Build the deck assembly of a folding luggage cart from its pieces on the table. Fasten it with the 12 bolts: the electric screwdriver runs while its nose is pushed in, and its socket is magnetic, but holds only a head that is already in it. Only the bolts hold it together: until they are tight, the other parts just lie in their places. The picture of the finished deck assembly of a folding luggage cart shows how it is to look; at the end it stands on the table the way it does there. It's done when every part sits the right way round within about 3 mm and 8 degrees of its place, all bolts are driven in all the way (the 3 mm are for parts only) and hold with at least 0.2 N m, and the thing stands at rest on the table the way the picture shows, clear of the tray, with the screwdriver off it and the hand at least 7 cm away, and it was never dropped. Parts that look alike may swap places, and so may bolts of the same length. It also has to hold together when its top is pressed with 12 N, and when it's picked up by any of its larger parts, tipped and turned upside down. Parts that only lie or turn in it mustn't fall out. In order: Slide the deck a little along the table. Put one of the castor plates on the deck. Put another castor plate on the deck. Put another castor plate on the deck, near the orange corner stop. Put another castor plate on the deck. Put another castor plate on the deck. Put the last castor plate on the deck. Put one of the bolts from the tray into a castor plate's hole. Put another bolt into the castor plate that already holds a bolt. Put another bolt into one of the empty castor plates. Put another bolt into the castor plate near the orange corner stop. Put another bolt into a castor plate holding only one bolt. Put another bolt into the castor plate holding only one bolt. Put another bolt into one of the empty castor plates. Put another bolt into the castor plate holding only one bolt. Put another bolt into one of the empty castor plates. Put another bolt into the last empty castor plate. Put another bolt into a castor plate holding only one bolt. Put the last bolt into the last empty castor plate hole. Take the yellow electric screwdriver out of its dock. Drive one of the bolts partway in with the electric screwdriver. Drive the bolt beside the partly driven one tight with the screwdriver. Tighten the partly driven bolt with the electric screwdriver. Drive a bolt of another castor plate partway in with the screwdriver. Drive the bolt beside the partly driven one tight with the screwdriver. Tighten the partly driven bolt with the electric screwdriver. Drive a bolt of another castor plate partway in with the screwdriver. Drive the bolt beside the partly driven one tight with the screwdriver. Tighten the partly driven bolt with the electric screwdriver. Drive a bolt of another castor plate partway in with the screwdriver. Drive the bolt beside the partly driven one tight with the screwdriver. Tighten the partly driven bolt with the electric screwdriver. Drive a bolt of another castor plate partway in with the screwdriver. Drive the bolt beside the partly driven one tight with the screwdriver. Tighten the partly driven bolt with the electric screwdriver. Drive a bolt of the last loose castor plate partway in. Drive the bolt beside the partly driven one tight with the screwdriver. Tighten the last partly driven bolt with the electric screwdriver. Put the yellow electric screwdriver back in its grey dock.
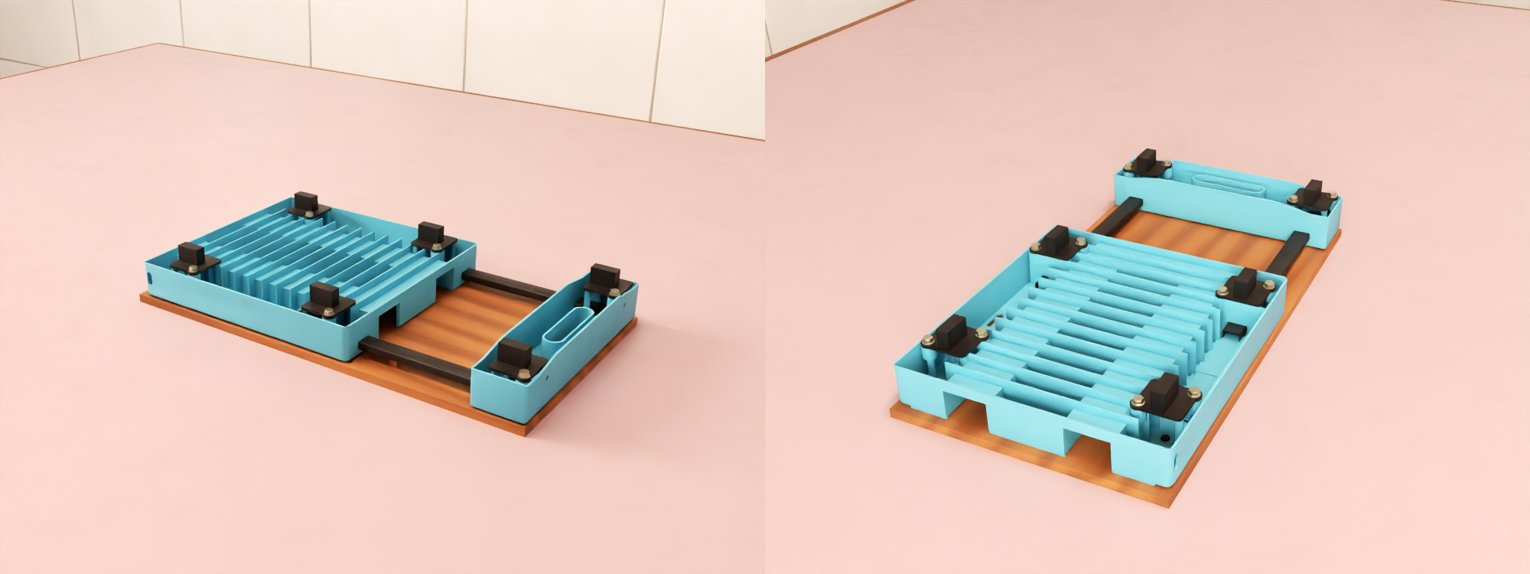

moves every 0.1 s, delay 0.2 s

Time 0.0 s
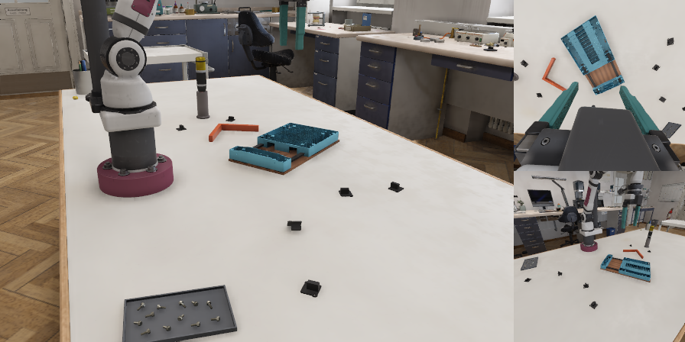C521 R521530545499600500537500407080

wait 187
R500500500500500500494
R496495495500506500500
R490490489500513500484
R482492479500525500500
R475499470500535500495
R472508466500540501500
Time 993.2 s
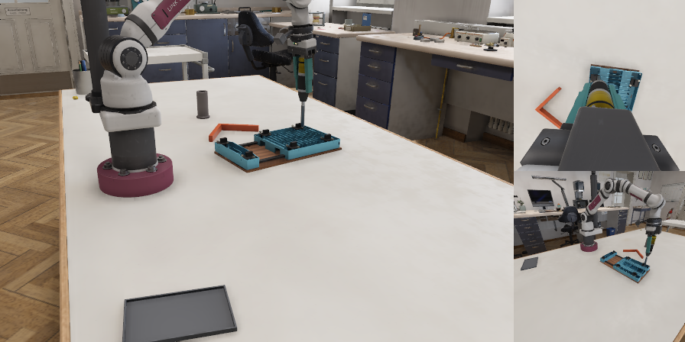C521 R534565577509599506557500418034

R494503497503500497500
R492503496505500494500
R491503495506500492500
R490504493505500492500
R492503495504499494500
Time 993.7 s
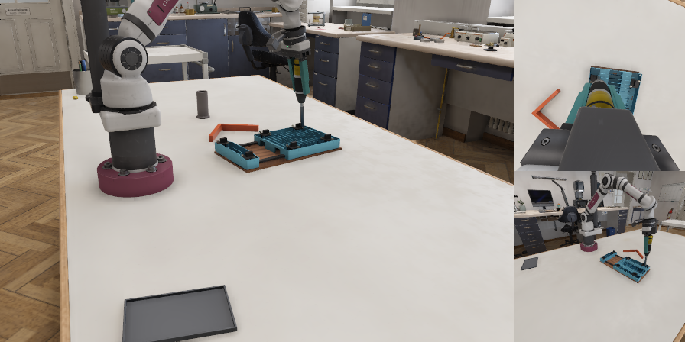C521 R532566576519598512557499418034

R495504497
R498503499500500501500
R499501499
R499499499
hold
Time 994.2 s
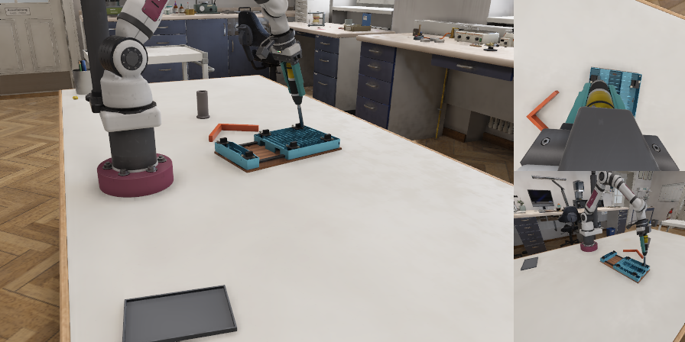C521 R529566574527594518557499418034

hold
hold
hold
hold
hold
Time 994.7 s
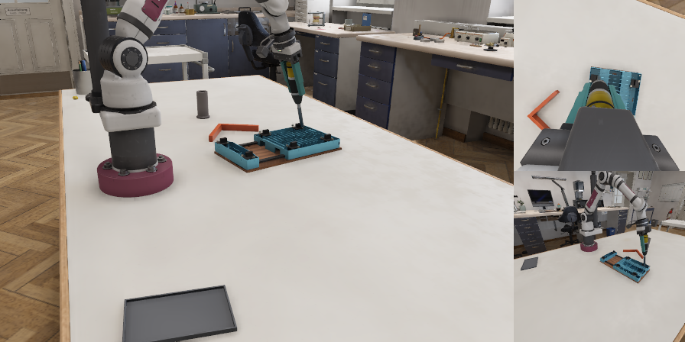C521 R529566574527595518557499418034

R500501500499500502500
R502501501498500503500
R504501502497500505500
R506500503496500506500
R507501504496500507500
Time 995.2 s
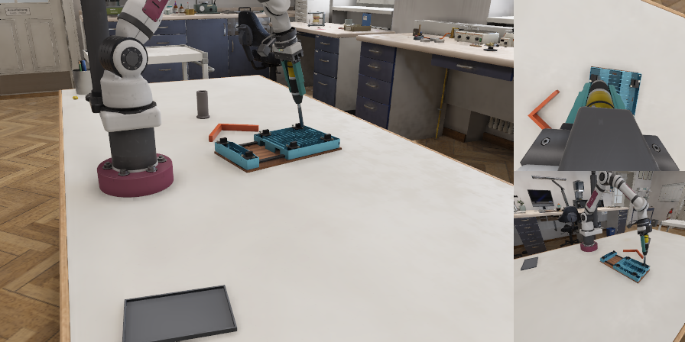C521 R530566575525596516557499418034

R508501504495500507500
R508501504495501507500
R508501504495501507500
R506502503496500505500
R502502502498500502500
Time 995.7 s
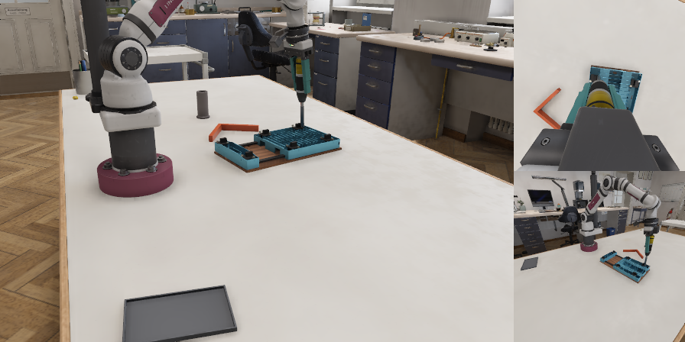C521 R533565577512599508557500418034

R500502500
R499503500
R500504500
R500504500
R500504500
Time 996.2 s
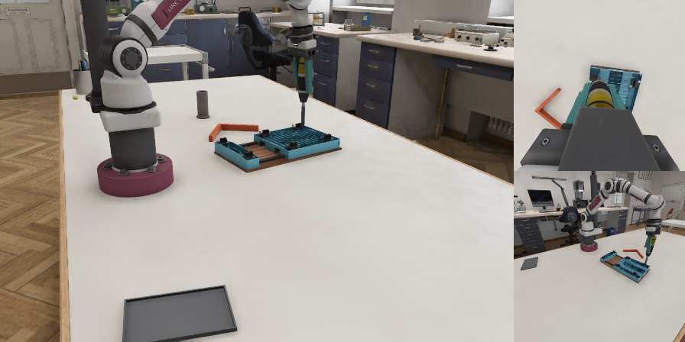C521 R534566577509599506557500418034

hold
hold
hold
hold
hold
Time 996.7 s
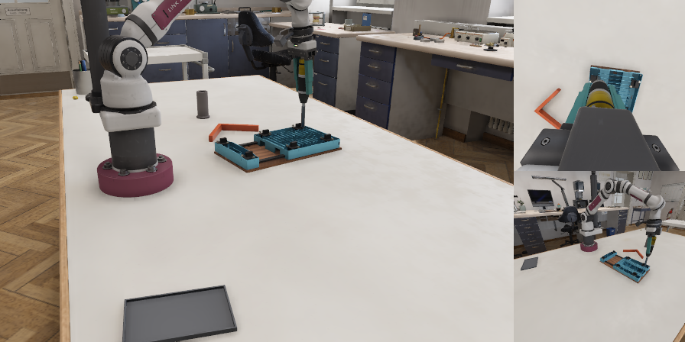C521 R534566578509599506557500418034

hold
hold
hold
hold
R500501499
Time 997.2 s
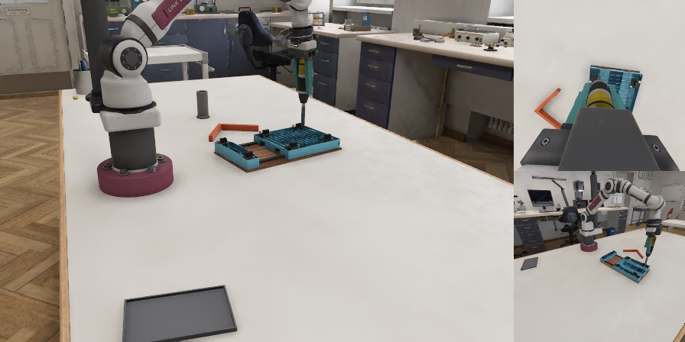C521 R534566578509599506557500418034

R500499499
R500498500
hold
hold
hold
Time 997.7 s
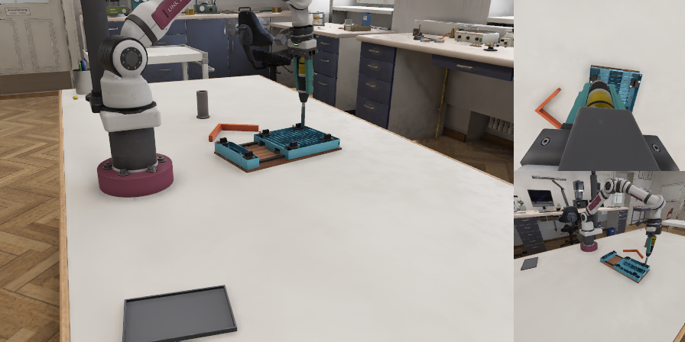C521 R534565577509599506557500418034

hold
hold
hold
hold
hold
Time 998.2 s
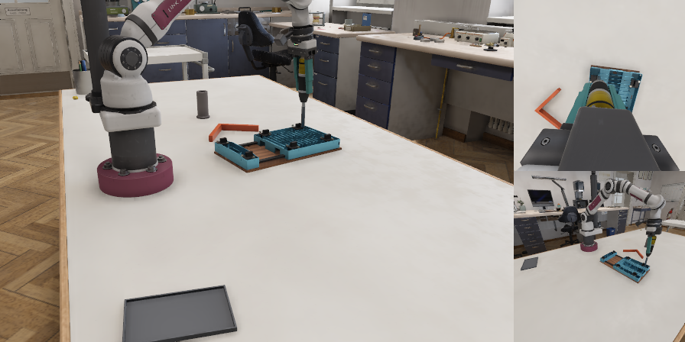C521 R534565578509599506557500418034

hold
hold
hold
hold
hold
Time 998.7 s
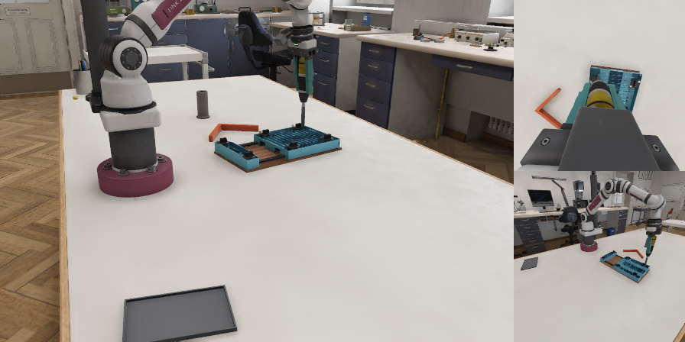C521 R534565578509599506557500418034

hold
hold
hold
hold
hold
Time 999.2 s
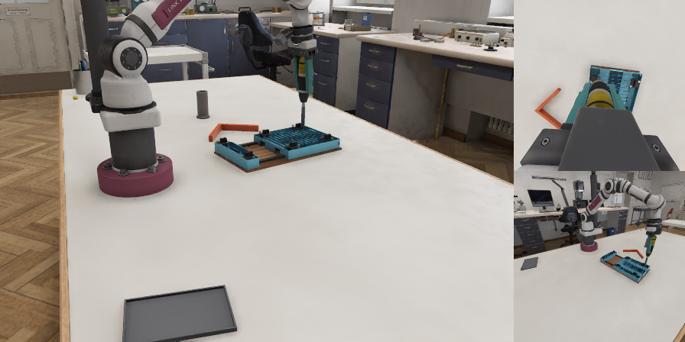C521 R534565578509599506557500418034

hold
hold
hold
hold
hold
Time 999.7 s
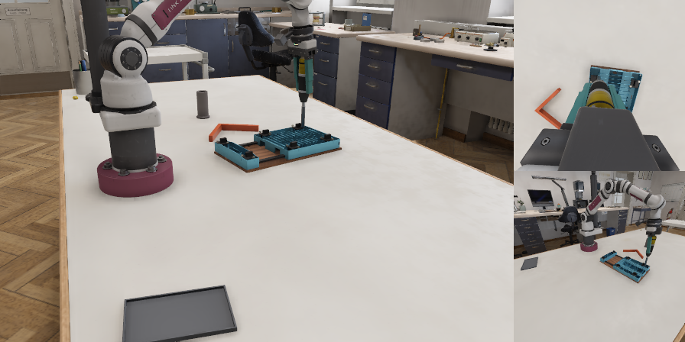C521 R534565578509599506557500418034

hold
hold
hold
hold
hold
hold
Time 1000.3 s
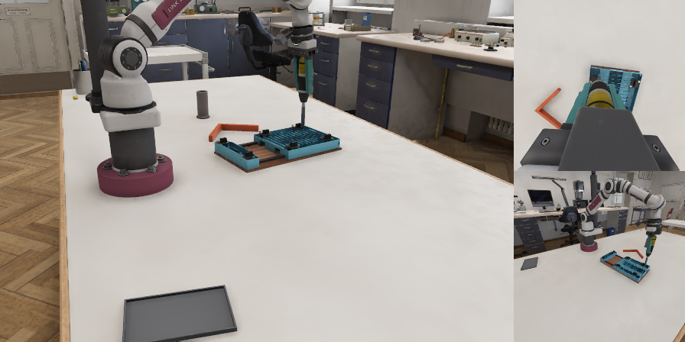C521 R534565578509599506557500418034

hold
hold
hold
hold
hold
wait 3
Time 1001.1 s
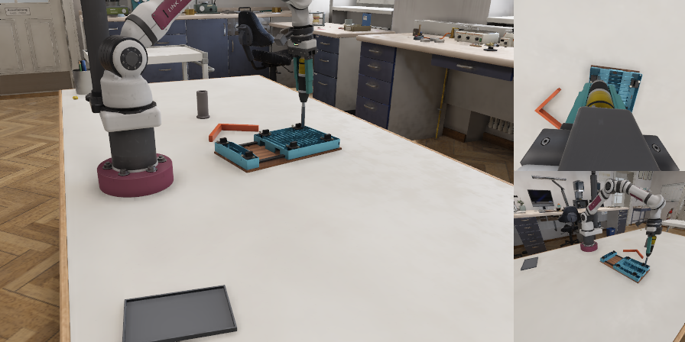C521 R534565578509599506557500418034

hold
hold
R501501498502500502500
R503501495505500504500
R505502493507500505500
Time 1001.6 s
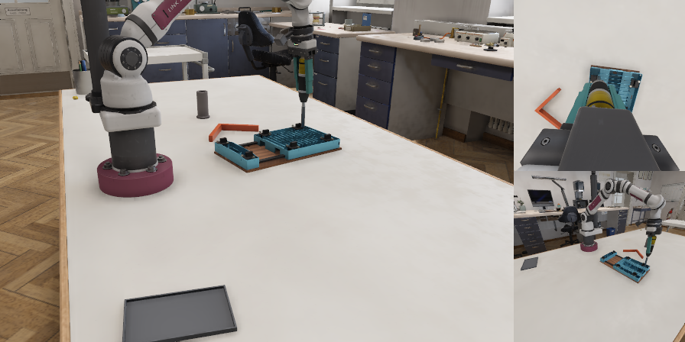C521 R534565577509599506557500418034

R505502492507500505500
R505502492507500505500
R505502492506500505500
R505503492506500504500
R505503492506500504500
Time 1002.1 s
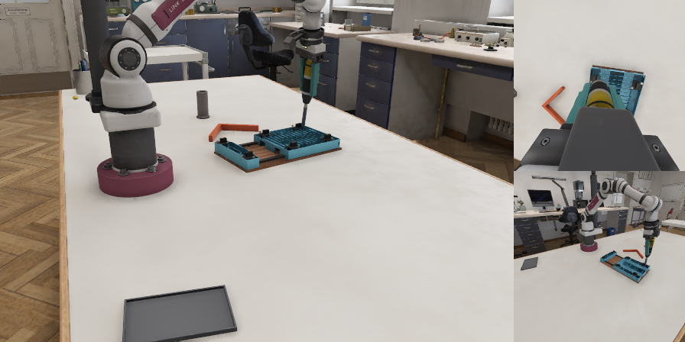C521 R537566574499598520556516419034

R505503493505500503500
R504503493504500503500
R504503493504500503500
R504503493504500503500
R504503494504500503500
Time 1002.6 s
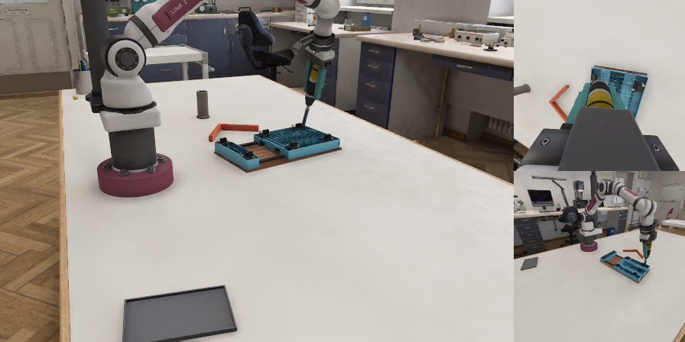C521 R539567570491594532555532422034

R504503494504500502500
R504504494503500502500
R504504494503500502500
R504504495503501502500
R503503495502501502500
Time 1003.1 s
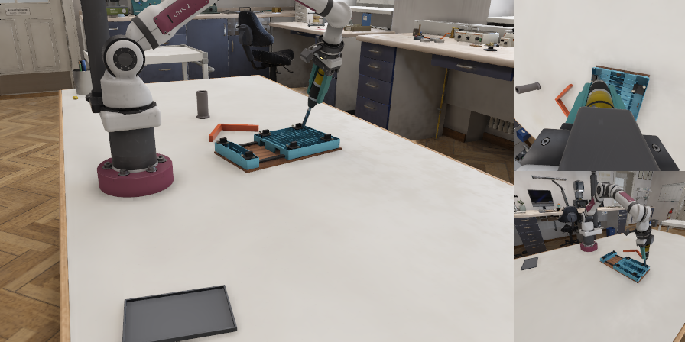C521 R541568568485590541552543426034

R502502497502500501500
R501500499500500500500
R500498501
R499496502
R498492503498500498500
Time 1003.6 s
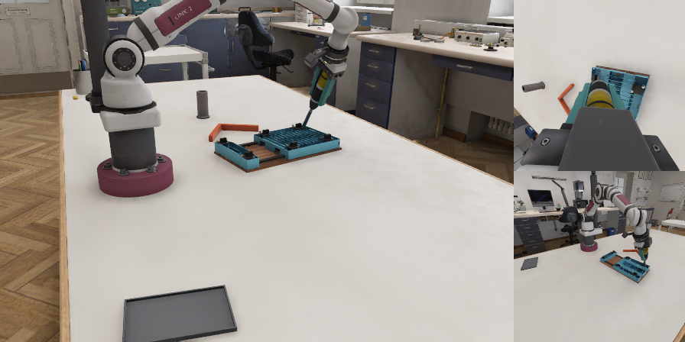C521 R542569566482587546550548428034

R497486505495500497500
R494485508492500495500
R491486512489500493500
R487489515487500491500
R484491519485500490500
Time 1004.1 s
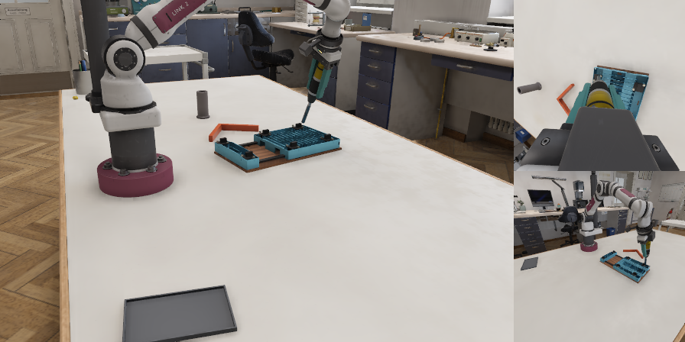C521 R540564569488592538553539424033

R482494520485500490500
R482496519486500491500
R485496517488500492500
R489497513491500494500
R493498508495500497500
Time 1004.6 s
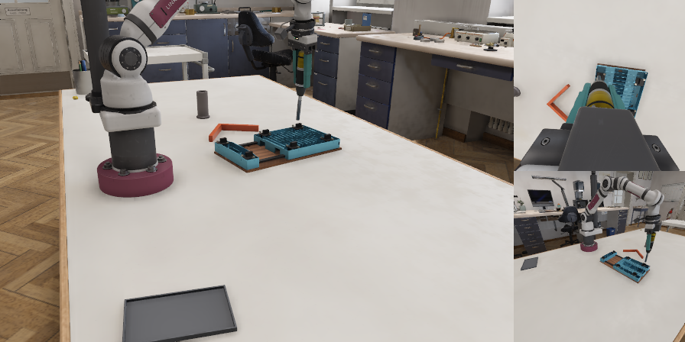C521 R532560578505599512557507418033

hold
hold
hold
hold
hold
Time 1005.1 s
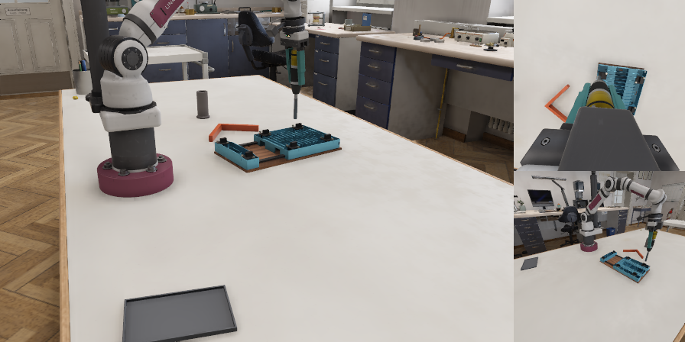C521 R529560581509599506557500418034

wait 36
R498500499
R494502496
R491504494
R490503494
R492503495
R496504497
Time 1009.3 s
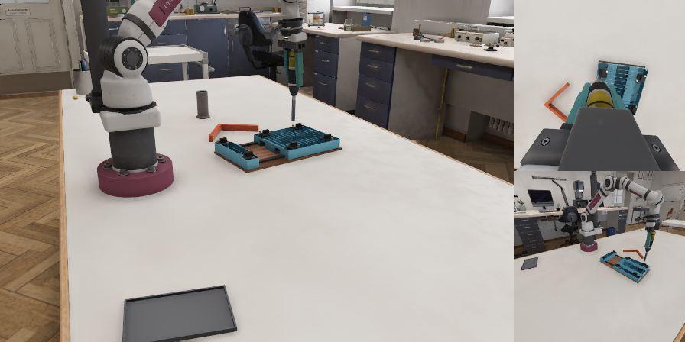C521 R527561580509599506557500418034

R499506499
R501506499
R501504499
R502502500
hold
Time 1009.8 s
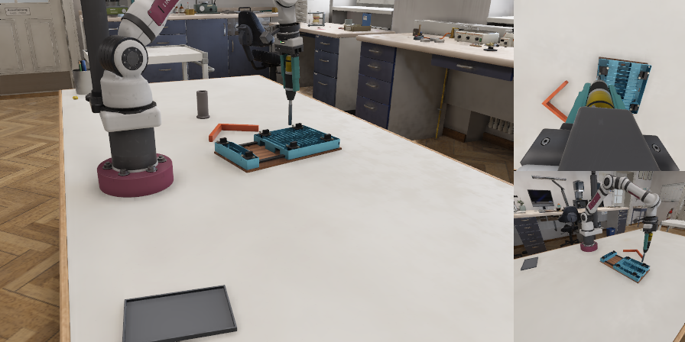C521 R525564578509599506557500418034

R502499501
hold
R501498501
R501497501
R501496501
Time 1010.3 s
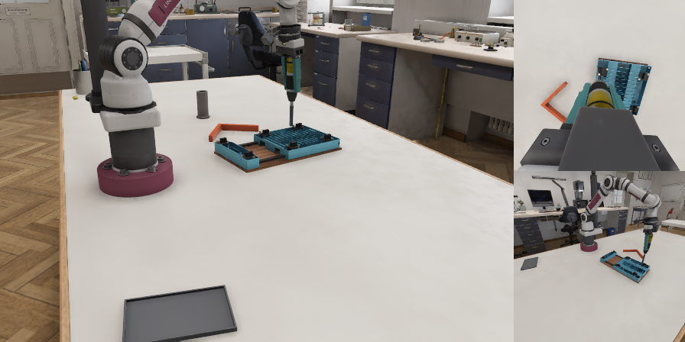C521 R526565579509599506557500418034

R502496501
R503498502
R503500502
R501502501
R501502501
